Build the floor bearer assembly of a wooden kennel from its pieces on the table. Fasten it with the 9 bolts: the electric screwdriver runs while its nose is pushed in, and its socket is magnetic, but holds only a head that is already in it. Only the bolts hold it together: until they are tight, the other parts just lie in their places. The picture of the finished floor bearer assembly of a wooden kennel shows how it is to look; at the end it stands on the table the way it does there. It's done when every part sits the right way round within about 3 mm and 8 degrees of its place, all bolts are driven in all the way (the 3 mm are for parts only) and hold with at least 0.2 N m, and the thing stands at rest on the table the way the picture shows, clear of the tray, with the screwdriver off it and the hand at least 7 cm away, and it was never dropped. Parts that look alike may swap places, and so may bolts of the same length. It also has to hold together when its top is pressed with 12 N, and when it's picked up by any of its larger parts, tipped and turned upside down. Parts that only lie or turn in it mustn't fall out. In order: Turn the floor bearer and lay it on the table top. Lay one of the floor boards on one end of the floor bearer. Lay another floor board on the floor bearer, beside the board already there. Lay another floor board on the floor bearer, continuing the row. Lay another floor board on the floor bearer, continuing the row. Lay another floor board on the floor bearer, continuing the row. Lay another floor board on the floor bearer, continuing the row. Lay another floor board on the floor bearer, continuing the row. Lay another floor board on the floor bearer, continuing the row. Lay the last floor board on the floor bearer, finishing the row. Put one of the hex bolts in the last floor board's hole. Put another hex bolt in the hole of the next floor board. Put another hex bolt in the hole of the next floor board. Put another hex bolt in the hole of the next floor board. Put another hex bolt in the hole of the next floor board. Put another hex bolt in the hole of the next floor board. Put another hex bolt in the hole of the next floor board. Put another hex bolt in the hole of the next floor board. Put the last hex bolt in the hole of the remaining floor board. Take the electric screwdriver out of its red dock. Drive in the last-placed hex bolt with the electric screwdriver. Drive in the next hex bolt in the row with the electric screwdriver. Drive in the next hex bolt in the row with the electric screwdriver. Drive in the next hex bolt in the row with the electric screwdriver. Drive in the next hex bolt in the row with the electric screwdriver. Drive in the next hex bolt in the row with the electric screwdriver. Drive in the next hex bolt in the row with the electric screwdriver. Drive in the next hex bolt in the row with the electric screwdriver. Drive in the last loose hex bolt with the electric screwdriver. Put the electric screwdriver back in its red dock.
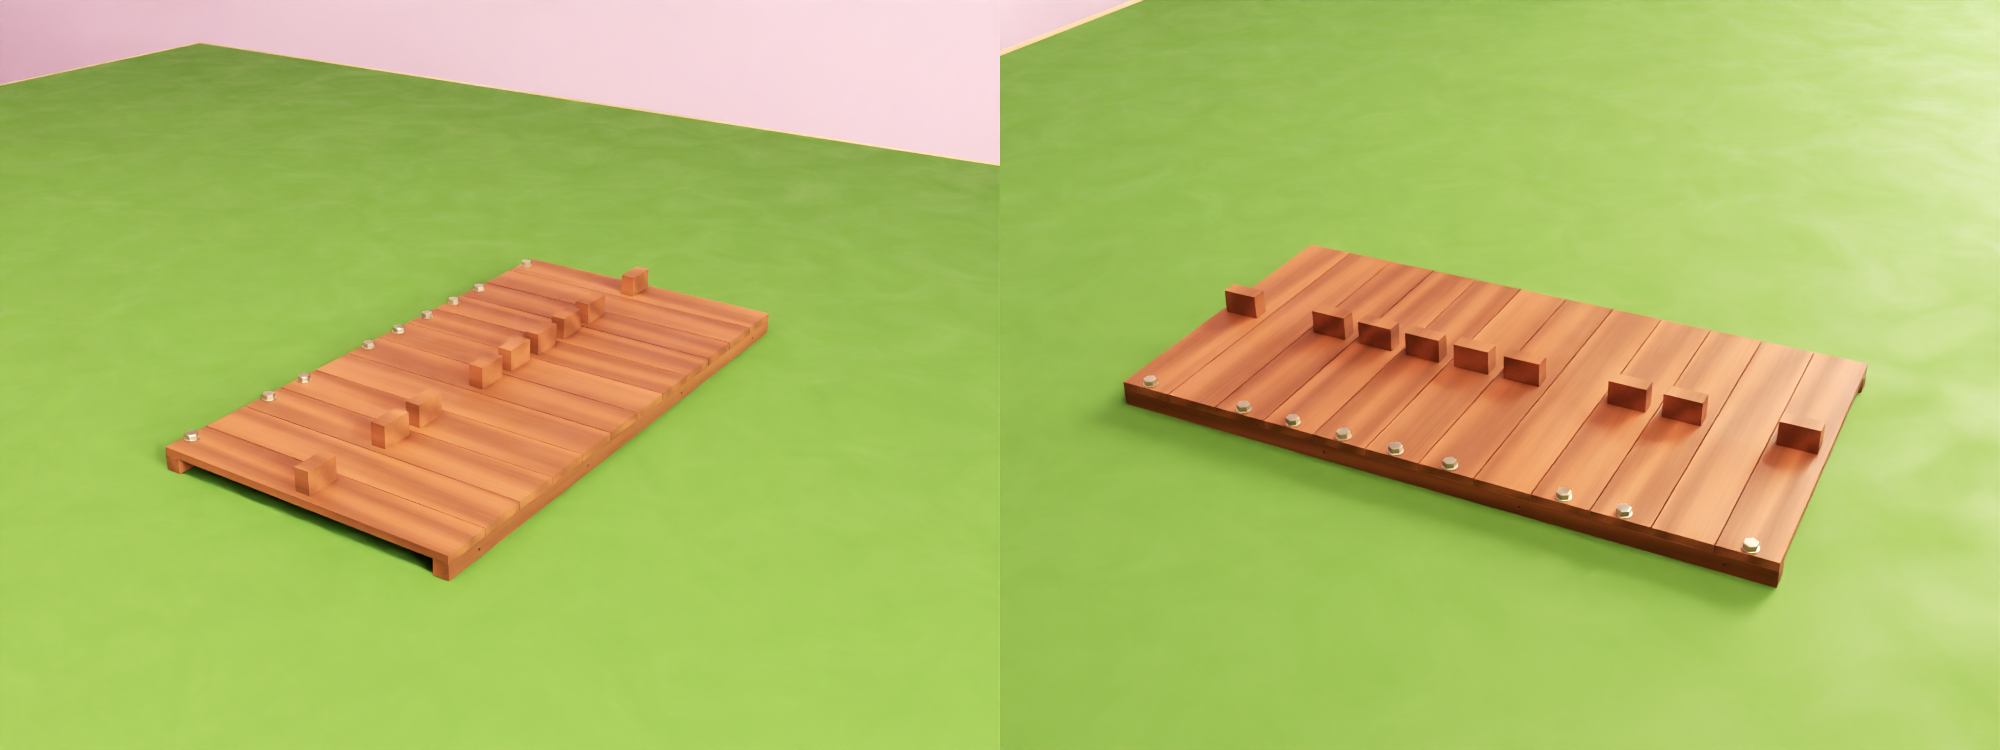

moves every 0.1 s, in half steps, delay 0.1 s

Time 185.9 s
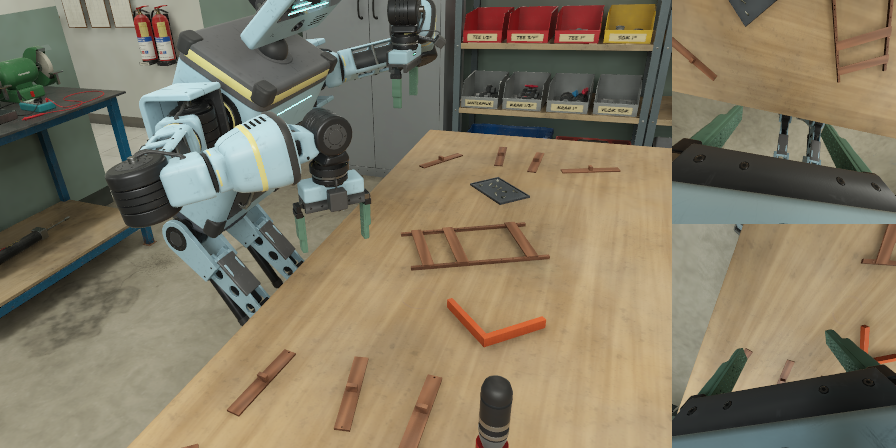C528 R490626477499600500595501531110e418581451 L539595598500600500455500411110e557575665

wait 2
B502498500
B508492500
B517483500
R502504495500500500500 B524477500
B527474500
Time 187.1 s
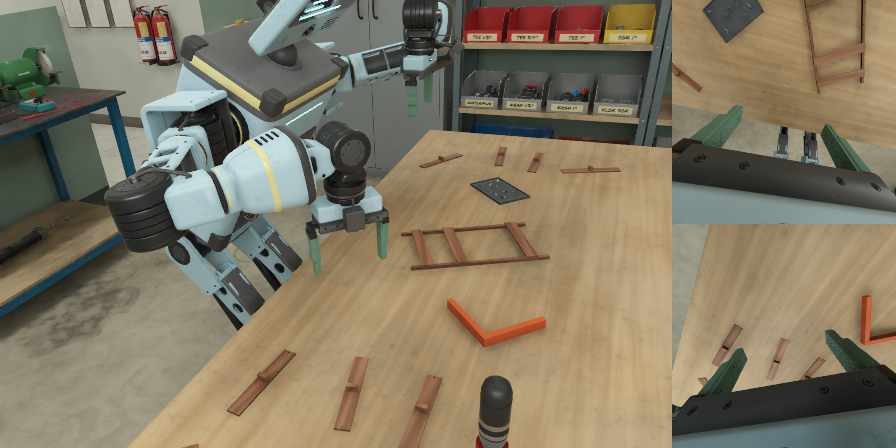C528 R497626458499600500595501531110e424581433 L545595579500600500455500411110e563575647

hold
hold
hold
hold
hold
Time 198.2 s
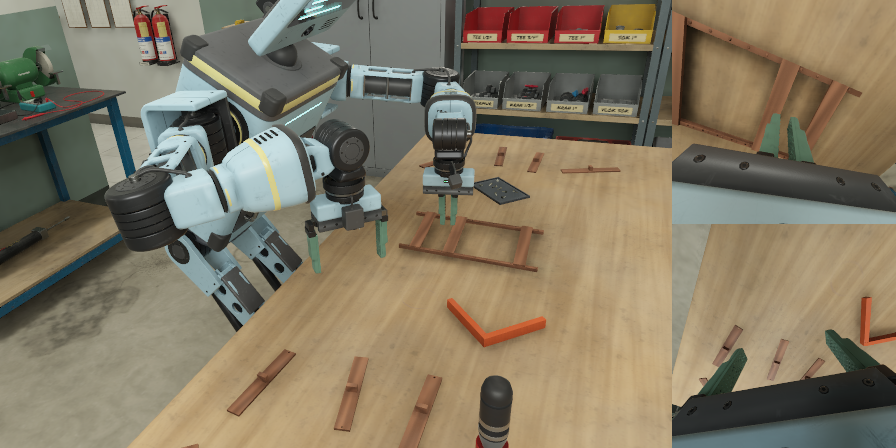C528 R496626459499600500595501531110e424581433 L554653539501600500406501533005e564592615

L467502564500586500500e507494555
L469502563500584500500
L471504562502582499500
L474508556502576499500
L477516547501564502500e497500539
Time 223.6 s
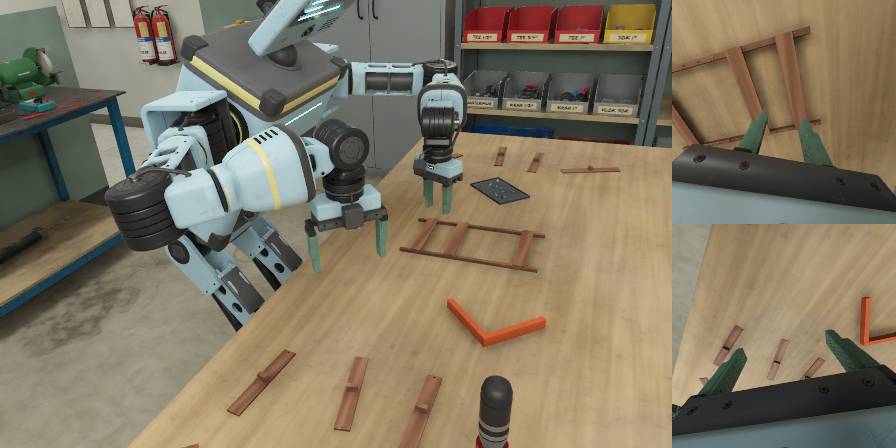C528 R496626459499600500595501531110e424581433 L553649548501600500433501574044e565590624

L536512455500448500500
L522530473499470498500
L510532488499486498500
L504524498
L500514500
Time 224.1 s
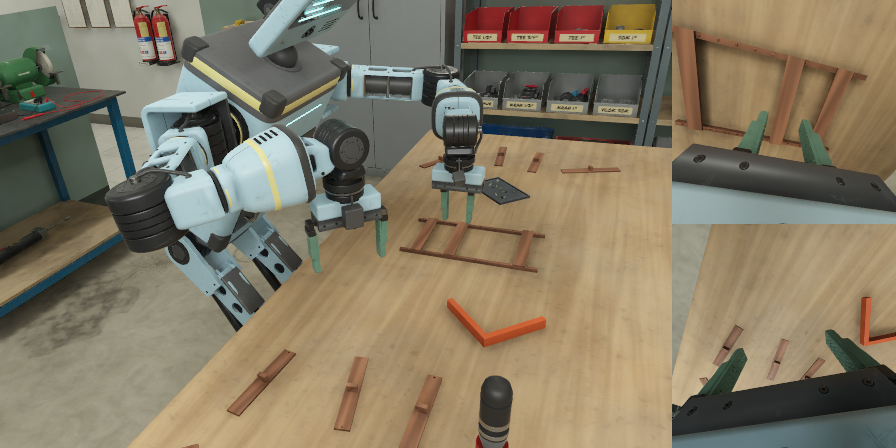C528 R496626459499600500595501531110e425582433 L561652538500600500409500542044e564592615

hold
hold
hold
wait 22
L500508500
L500522500
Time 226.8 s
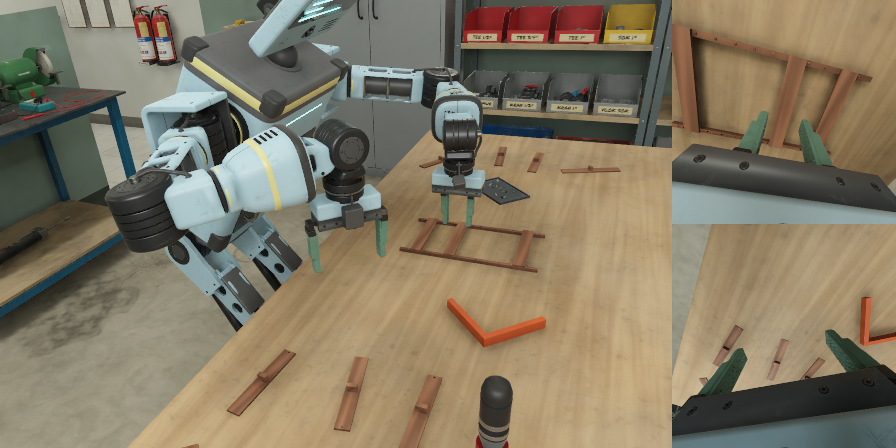C528 R496626459499600500595501531110e425582433 L561654538501600500409501542044e564593615

L500532500
L500534500
L498530501
L498526501
L500520500
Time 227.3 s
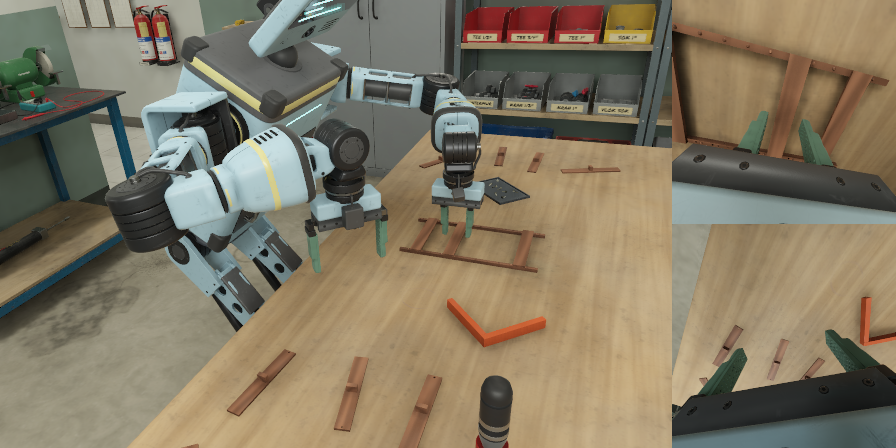C528 R496626459499600500595501531110e425582433 L561661538501600500409501542044e563597615

L500518500
L500512500
hold
hold
L500500500498500501460
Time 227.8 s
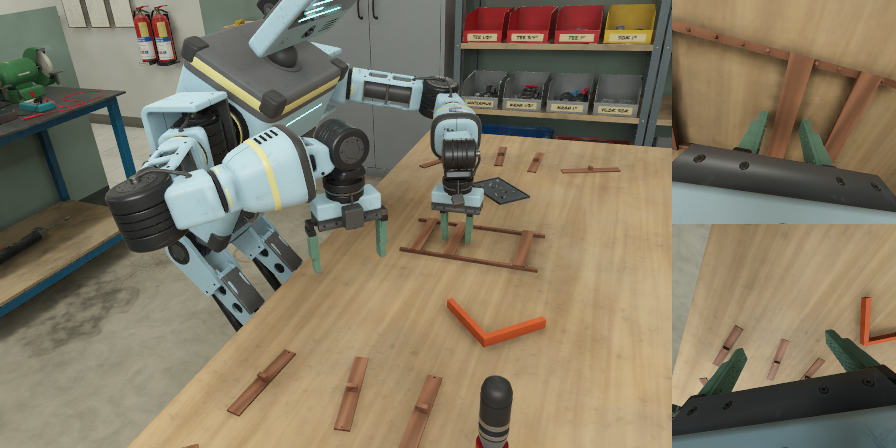C528 R496626459499600500595501531110e425582433 L561665538501600500409501542044e563599615

L500500500498500501460
L500500500501500502460
L500500500501500502472
L500500500500500500500
hold
hold
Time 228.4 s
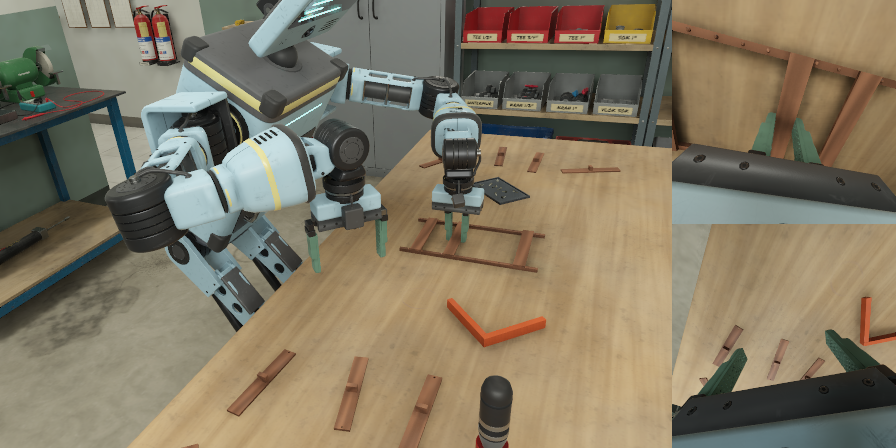C528 R496626459499600500595501531110e425582433 L561665538500600499409500542024e563599615

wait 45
L500492500e502488499
L500478500
L500466500
L500462500
L497462504502506499500
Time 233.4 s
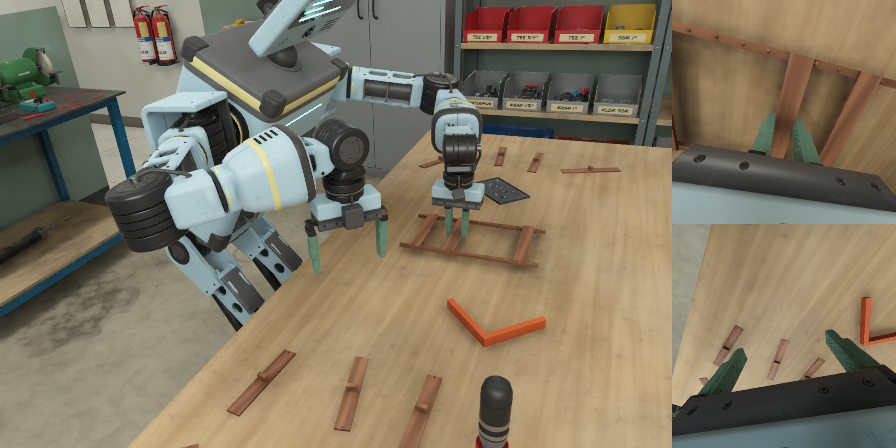C528 R496626459499600500595501531110e424582433 L561661538500600499409500542024e563597615

L493464508502512499500
L481470525500530500500
L467478546500552500500
L456488560500570500500e506486555
L453496566501578502500
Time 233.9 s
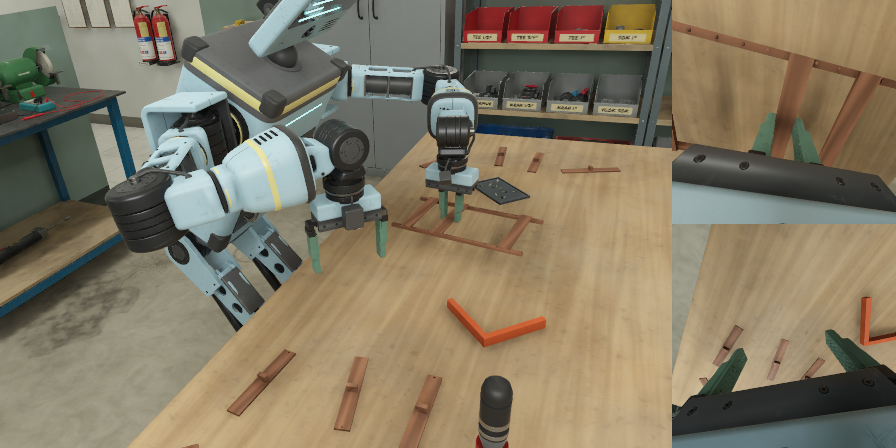C528 R496626459499600500595501531110e424582433 L557653544501600500421501561024e564592620

L452502565501578502500
L454508564501574502500
L462512553500564500500
L472518541500550500500e498502532
L482526527501532502500
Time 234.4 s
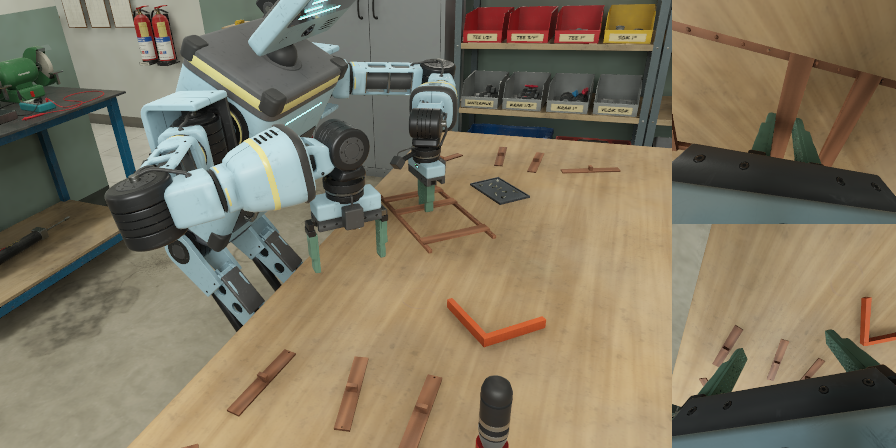C528 R496626459499600500595501531110e424581433 L545654560500600499477501597024e565592635

L491530513501516502500
L496532504
L500528500
L500524500
L500516500
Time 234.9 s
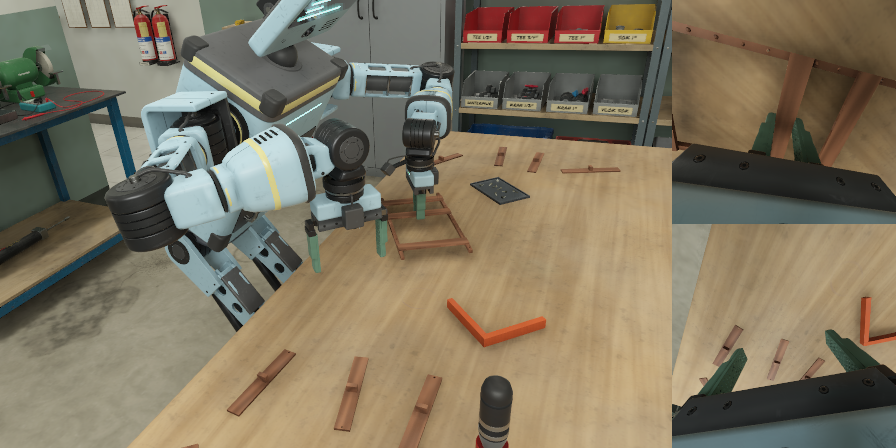C528 R496626459499600500595501531110e424582433 L542661564499600500493500600024e564595637

L500512500499500498500
L500512500
L500512500
L500510500
L500508500
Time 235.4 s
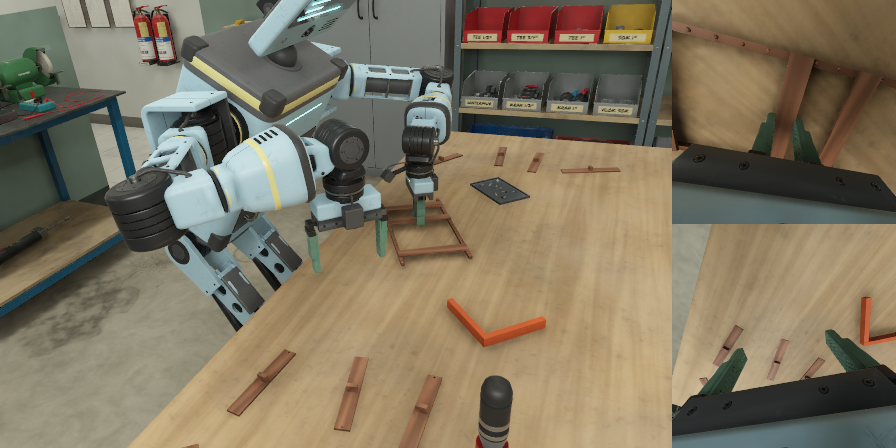C528 R496626459499600500595501531110e424582433 L542665564500600500493500600024e564597637

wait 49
L500506500500500500520
hold
hold
hold
hold
hold
hold
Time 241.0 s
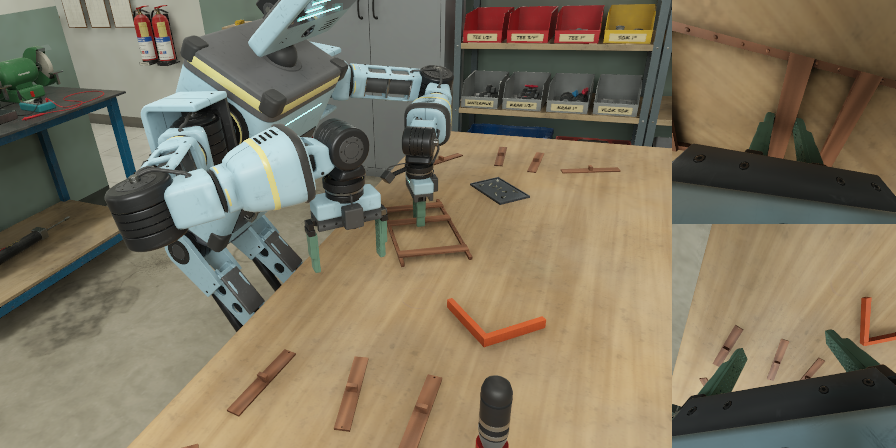C528 R496626459499600500595501531110e424582433 L542666564500600500493500600036e564597637

hold
L500496500
L501480502
L502458504
L505436511500494500500e503460514
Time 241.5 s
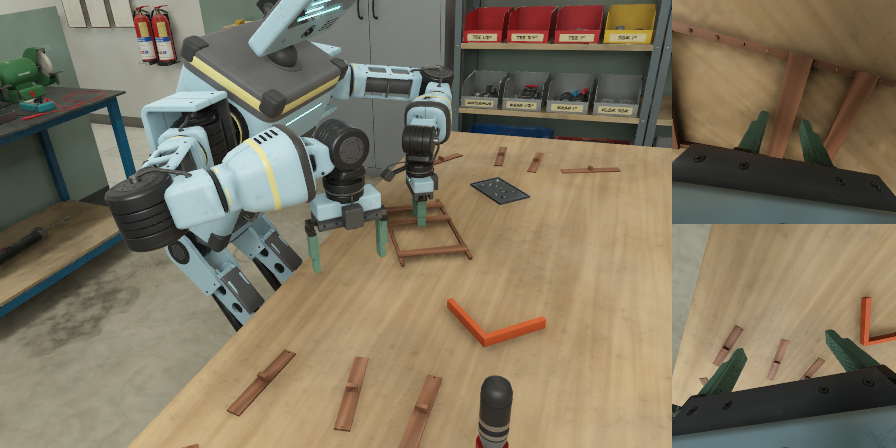C528 R496626459499600500595501531110e424582433 L542663564500600500493500600044e564597637

L508426525501486502494
L516440555500470500500
L526468583500454500494
L532482598500446500500
L532486598501444502496
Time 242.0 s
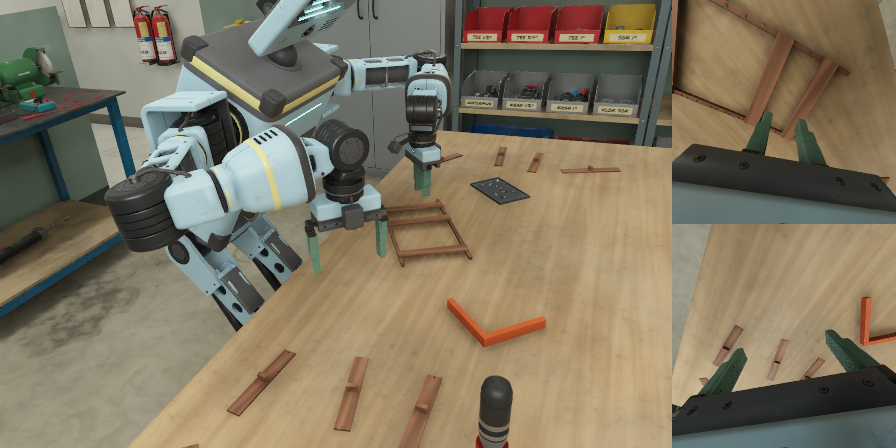C528 R496626459500600500595501531110e424581433 L547649578500600499467501594033e562589651

L531488596501444502500
L532490598502444499496e447486599
L533492600502444499500
L532492598500444500500
L533496600501444502500
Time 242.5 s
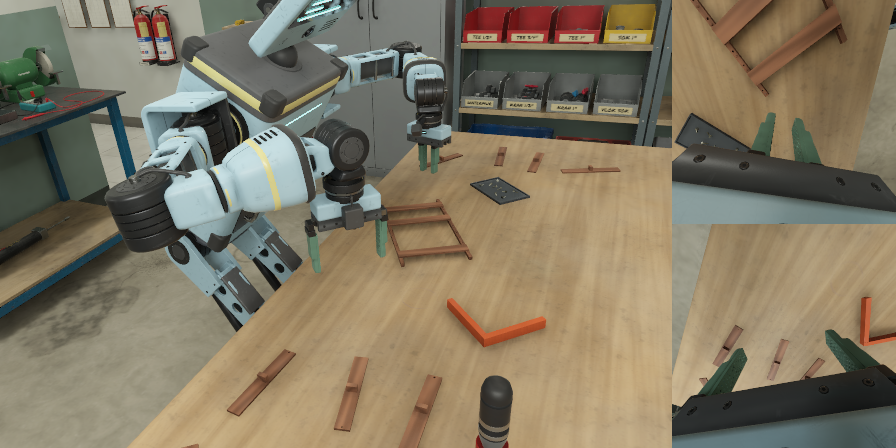C528 R496626459499600500595501531110e424582433 L555646604500600499424501565025e549586679

L533498600501444502496
L533502600502444499500
L531506601502444499500
L531508601502444499500
L533510600500444500500
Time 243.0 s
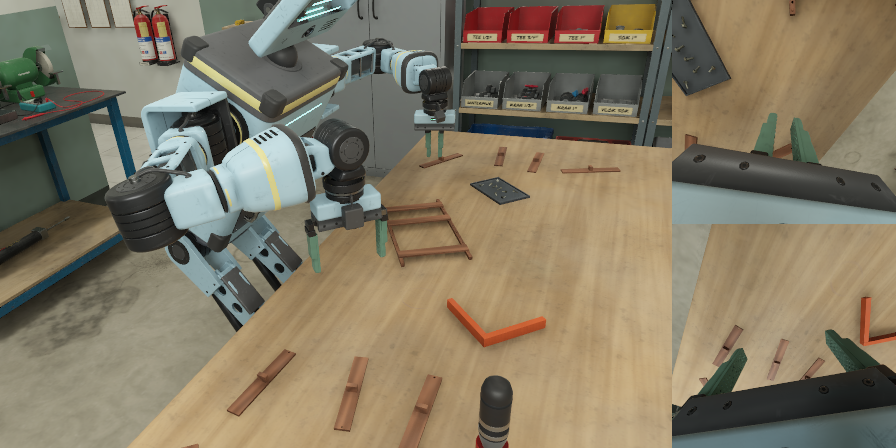C528 R496626459500600500595501531110e424582433 L564647631500600500402500518021e529586698

L533512597500446500500
L533512596500446500500
L533512596502446499500e458502519
L532516594502446499500
L526522579502456499500
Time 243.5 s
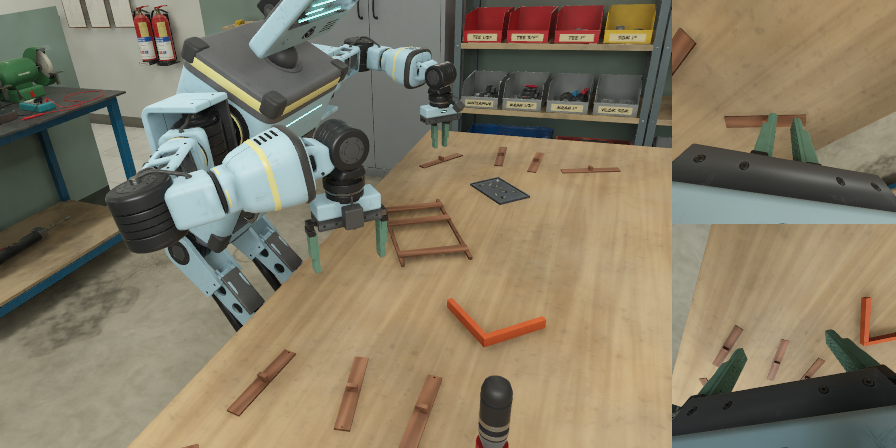C528 R496626459499600500595501531110e425582433 L572650658500600500405500468021e514585706

L518528558500468500500
L509530531500482500500
L503526510
L500514500
hold
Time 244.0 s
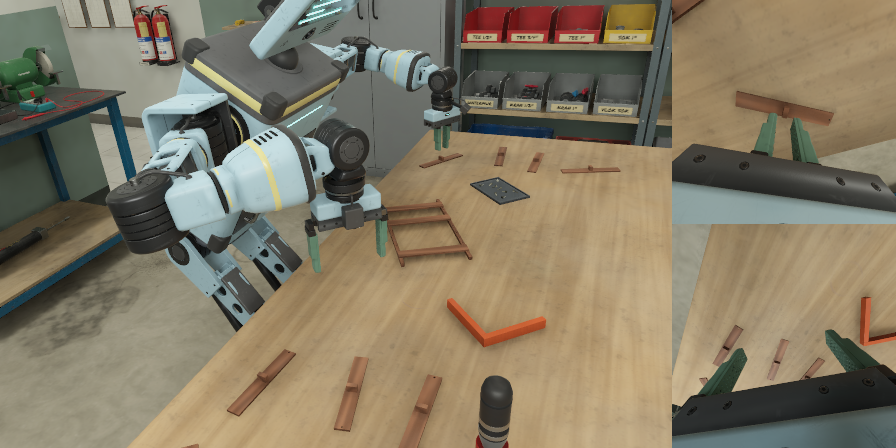C528 R496626459500600500595501531110e425582433 L576656668500600500414500449021e511584707

hold
hold
hold
hold
L500502500
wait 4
L499512498
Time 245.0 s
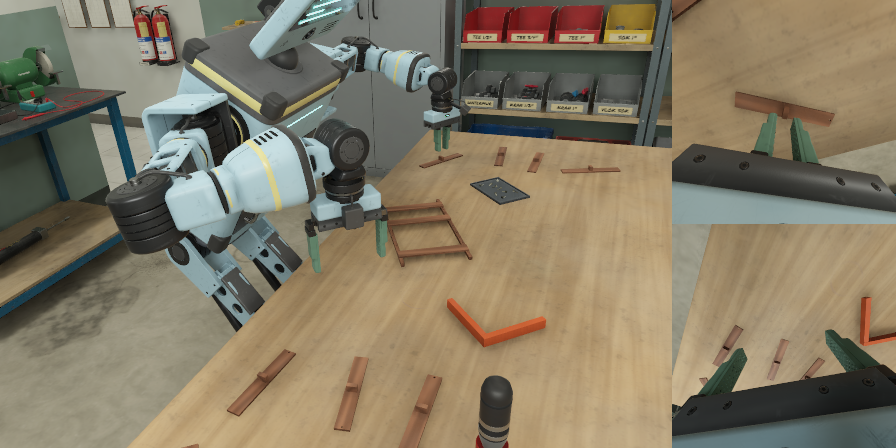C528 R496626459499600500595501531110e425582433 L576657668500600500414500449021e511584707

L498524496
L499528498
L501526497
L500522500
L500518500
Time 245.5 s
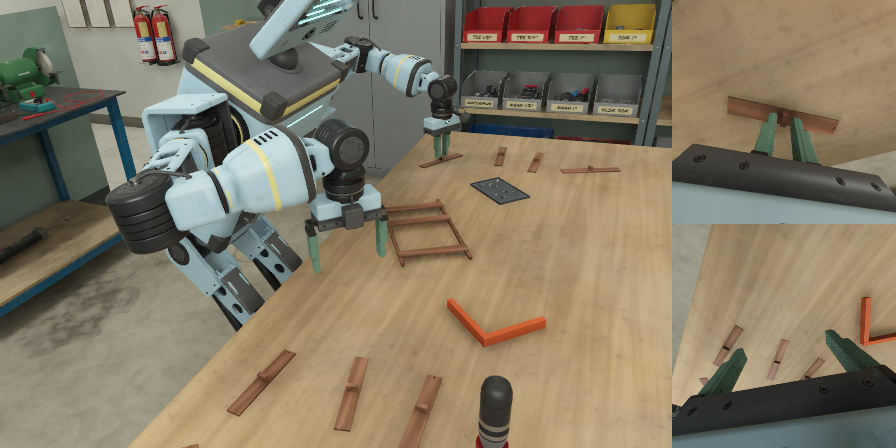C528 R496626459499600500595501531110e425582433 L576663667500600500414500449021e513585707

L500510500
hold
hold
L500500500500502500479
hold
hold
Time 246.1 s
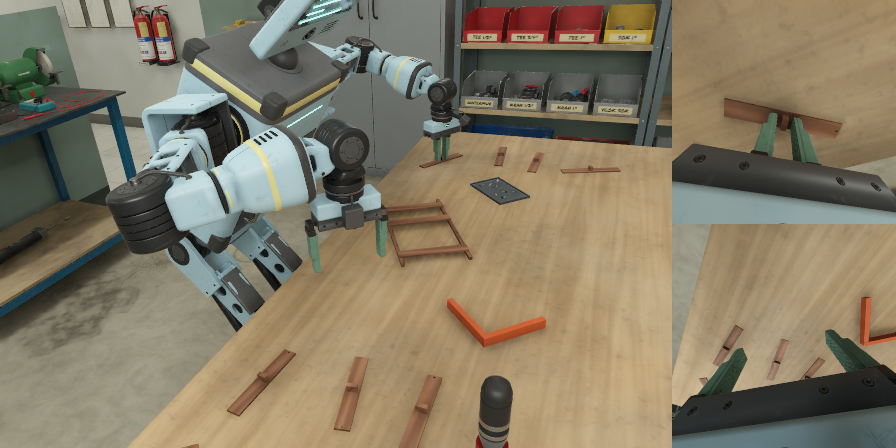C528 R496626459499600500595501531110e425582433 L575665667500600500413500450015e513585706

hold
hold
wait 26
L498484501
L497464499
L494446487500514500500
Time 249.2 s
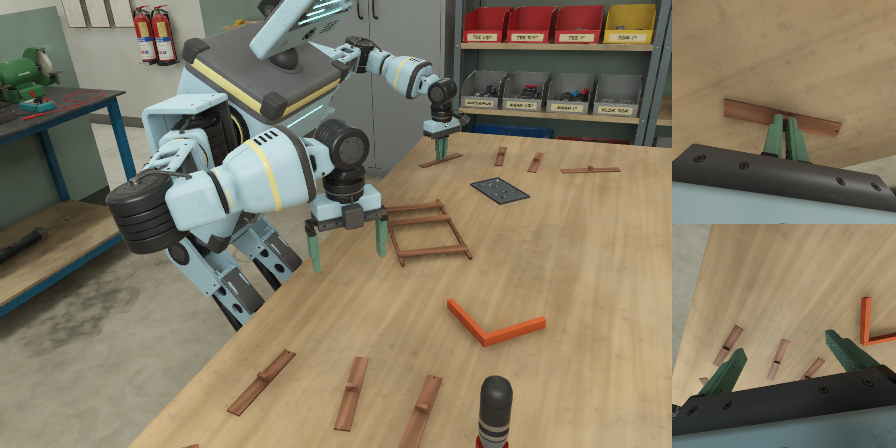C528 R496626459499600500595501531110e425582433 L575664667500600500413500450007e513585706

L488438472498534501500
L482450455497558499500
L474474444496578500500
L469488435496586500500
L470490432496588500500e519510493
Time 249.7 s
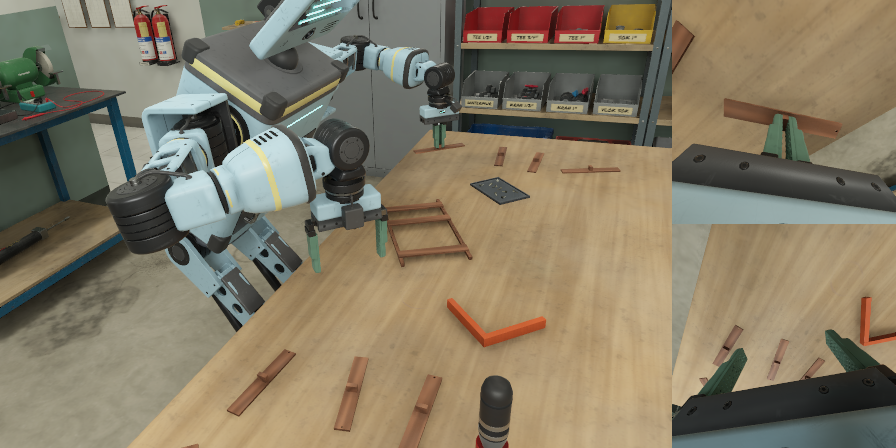C528 R496626459499600500595501531110e425582433 L571651659500600498401500488007e512583707

L470490432495588503500
L470490432495590503500
L471492434495588503500
L469494435496588504500
L469496435496590504500
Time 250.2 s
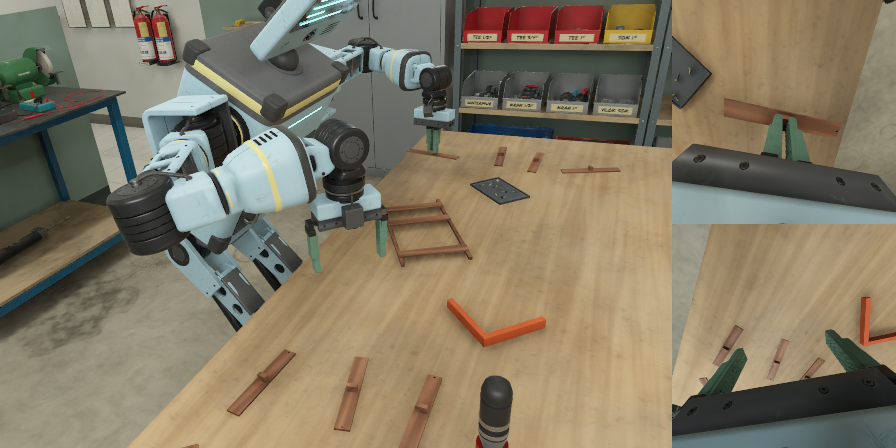C528 R496626459500600500595501531110e425583433 L563649641496600495424500565007e519585704

L469498435497590504500
L471500434498588505500e559506461
L471500434498588505500
L471504434500588504500e565508447
L469506435500588504500
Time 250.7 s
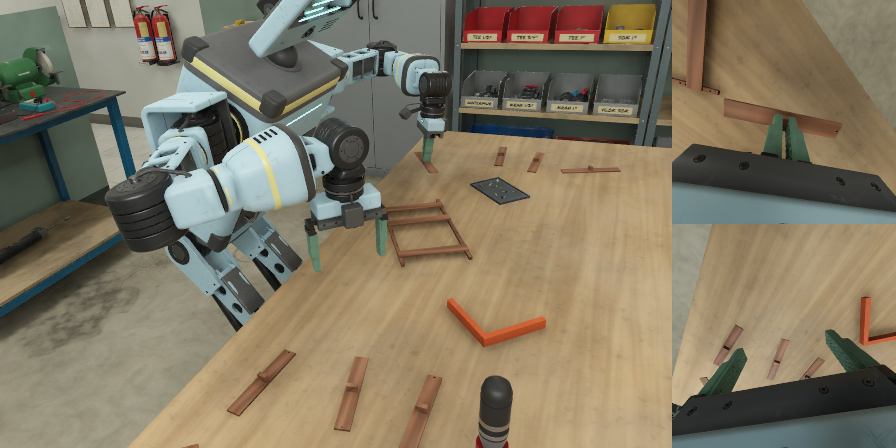C528 R496625459500600500595501531110e425581433 L556648625489599499488500599007e533588695

L471504434500588504500
L468508433503588505500e567512424
L471510434504586504500
L471510434504588503500
L470510437502586504500
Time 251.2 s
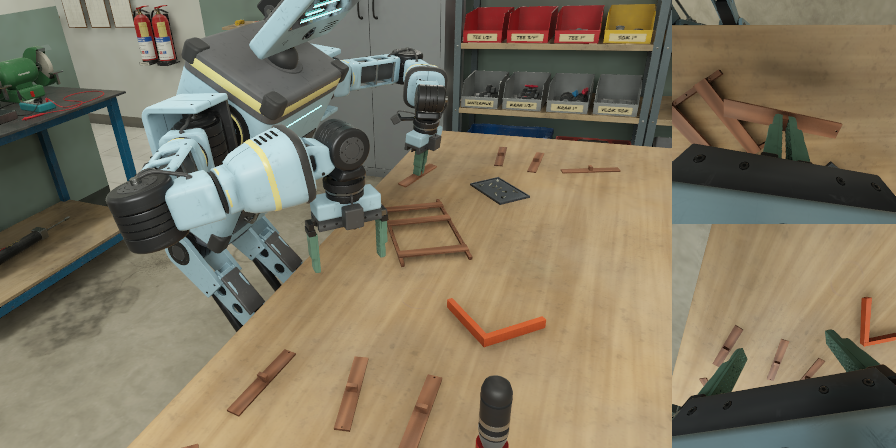C528 R496626459499600500595501531110e425582433 L547650605489599512571500570007e551591676

L471510438504582503500e544508409
L478516448503566501500
L486526462503548501500
L490532480501528502500
L496530493
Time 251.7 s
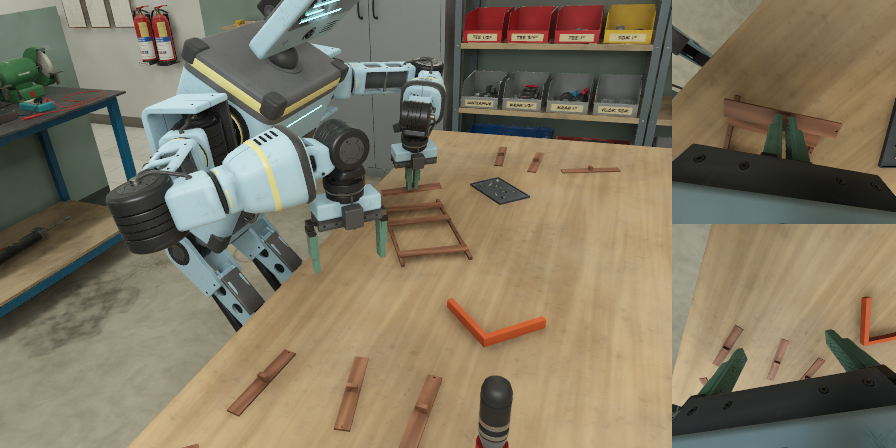C528 R496626459499600500595501531110e425582433 L541654591498598520599500511007e561595654

L499520498
hold
hold
hold
hold
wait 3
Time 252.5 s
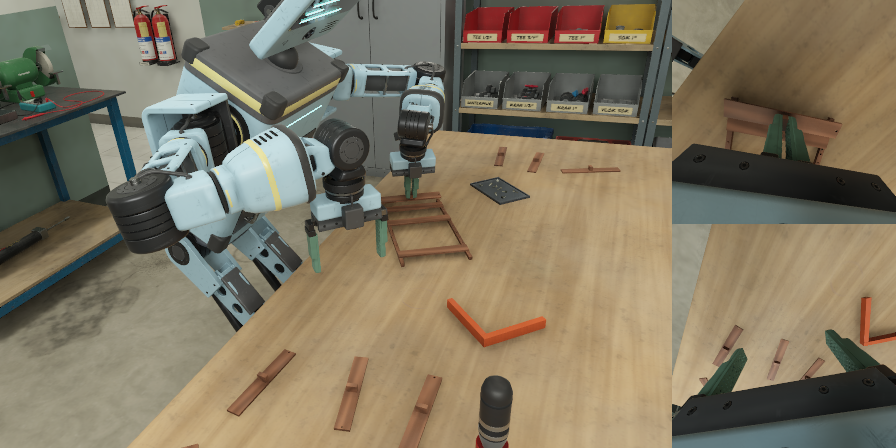C528 R496626459499600500595501531110e425582433 L540659590498598520600501507007e561597653

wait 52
L500502500
L500508500
L500514500499500498500
L500514500
L499510498
hold
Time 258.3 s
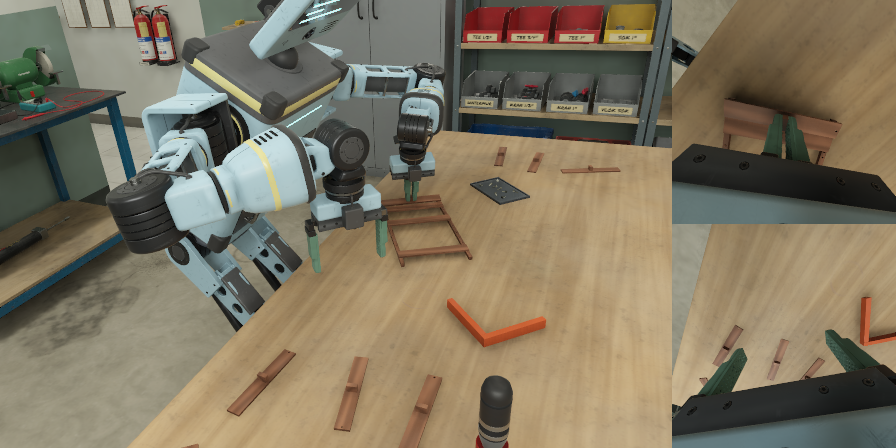C528 R496626459499600500595501531110e425582433 L540661590499598520600500507007e561599653

L501502497
L501500497497500499500
L499500498493500499500
L499500498487500500500
L500502500479500499500
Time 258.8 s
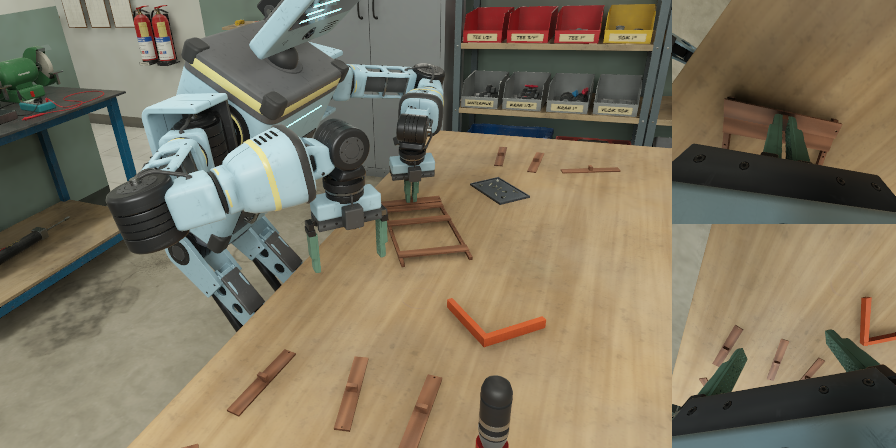C528 R496626459499600500595501531110e425582433 L540662589499599516600500507007e561599654

L500504500478500500500
L500506500479500499500
L500506500486500498500
L501508502493500499500
hold
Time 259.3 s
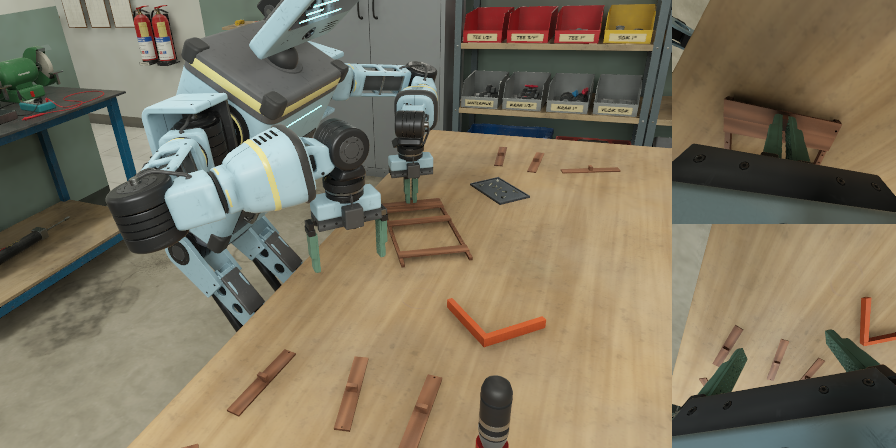C528 R496626459500600500595501531110e425582433 L540663589500600500600500507007e557599664

hold
hold
L500506500
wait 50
L501506502500500500515
L501506502500500500510
L500504500
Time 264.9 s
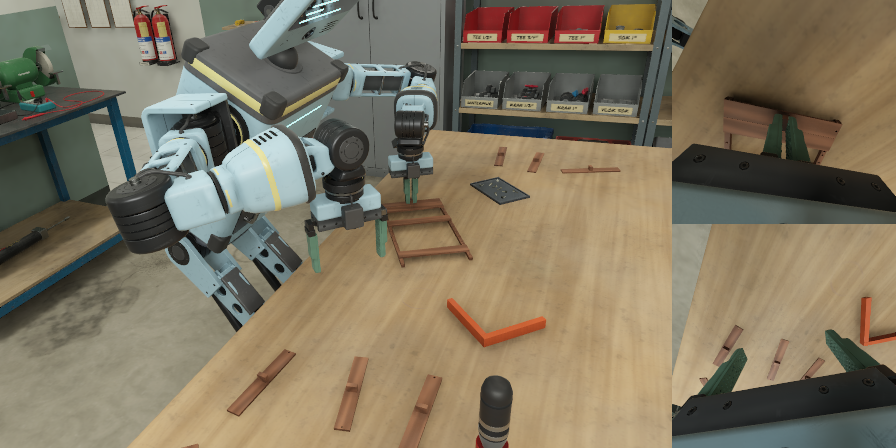C528 R496626459499600500595501531110e425582433 L540663589500600499600500506014e556600665

hold
L500498500
L500484500
L502462499
L512444510500484500500
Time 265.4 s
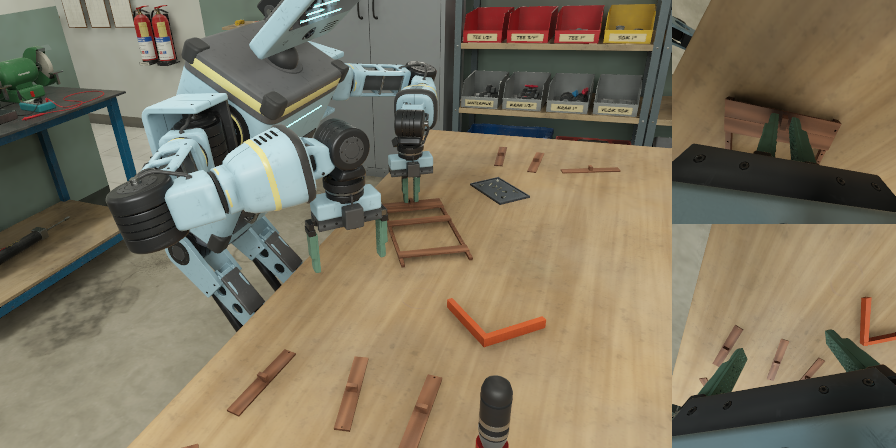C528 R496626459499600500595501531110e425582433 L540662589500600499600500506017e556599665

L525438523500462500504
L540452540500440500500
L552474550500424500500e468476556
L557488554500416500497
L559492555500412500500
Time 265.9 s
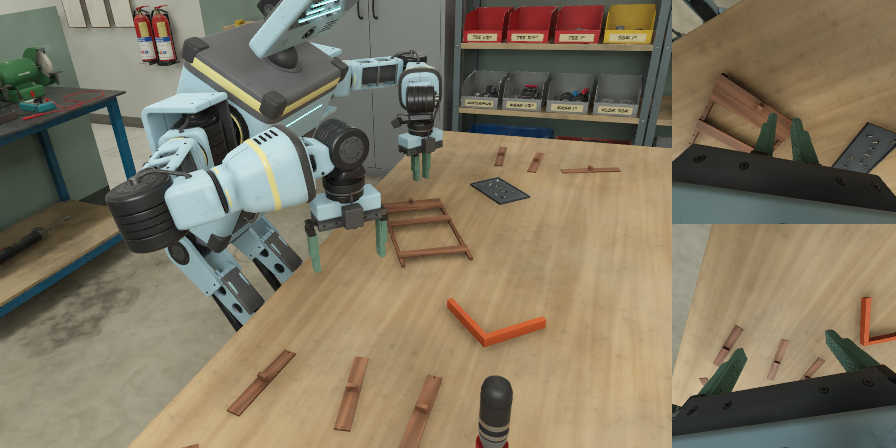C528 R496626459500600500595501531110e425582433 L550649598501600499585500553021e552592674

L559492555501412502500
L559490555500414500500
L558492553500414500500
L558492553500412500500
L559492555502412499505
